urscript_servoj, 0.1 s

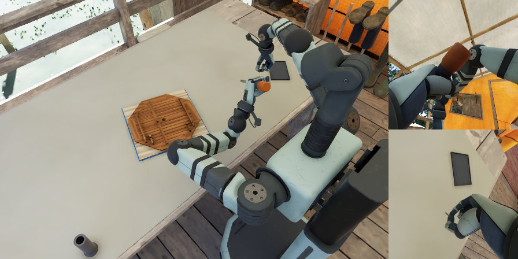R joints 135 -3 -40 85 -41 -55 105, 508 -341 121, 2 52 -85, -20 -83 -52, 0, tips 14 33 91, 16 44 92, 6 37 59, -8 35 52. L joints 84 11 65 112 -68 4 -67, 341 -166 295, -28 -93 25, -60 -3 -80, 0, tips 30 -53 86, 17 -31 58, 5 -30 57, -8 -28 51. Torso joints 579. Base. Camera -74 531 994, 48 -39 -79, -66 -75 -4
servoj([2.3635, -0.0610, -0.7009, 1.4767, -0.7198, -0.9662, 1.8411]) # right
rq_move(255) # right
set_thumb([0.014, 0.033, 0.091]) # right
set_index([0.016, 0.044, 0.092]) # right
set_middle([0.006, 0.037, 0.059]) # right
set_ring([-0.008, 0.035, 0.052]) # right
servoj([1.4594, 0.1897, 1.1330, 1.9599, -1.1951, 0.0642, -1.1747]) # left
rq_move(255) # left
set_thumb([0.030, -0.053, 0.086]) # left
set_index([0.017, -0.031, 0.058]) # left
set_middle([0.005, -0.030, 0.057]) # left
set_ring([-0.008, -0.028, 0.051]) # left
set_torso([0.579])
set_base([0.000, 0.000, 0.0000])

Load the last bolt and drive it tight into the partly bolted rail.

servoj([2.3224, -0.0911, -0.7738, 1.4909, -0.7131, -0.8797, 1.7117]) # right
set_thumb([0.014, 0.035, 0.090]) # right
set_index([0.016, 0.043, 0.091]) # right
set_middle([0.006, 0.037, 0.058]) # right
servoj([1.4636, 0.1914, 1.1325, 1.9620, -1.1919, 0.0662, -1.1741]) # left
rq_move(253) # left
set_thumb([0.028, -0.055, 0.085]) # left
set_index([0.018, -0.039, 0.048]) # left
set_middle([0.005, -0.040, 0.048]) # left
set_ring([-0.009, -0.038, 0.045]) # left
set_base([0.000, 0.000, -0.0001])
